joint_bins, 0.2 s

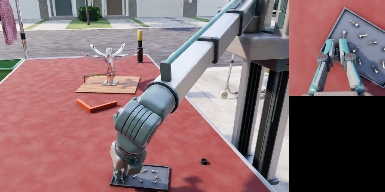R joints -48 78 269 271 -24 -96 -53, 731 615 25, 11 -48 -87, -98 -21 -1, 9. Torso joints 694. Base. Camera 783 1169 456, -19 -91 -36, -98 20 0

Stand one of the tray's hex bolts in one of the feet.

128 128 128 128 128 128 128 26 128 128 128 128
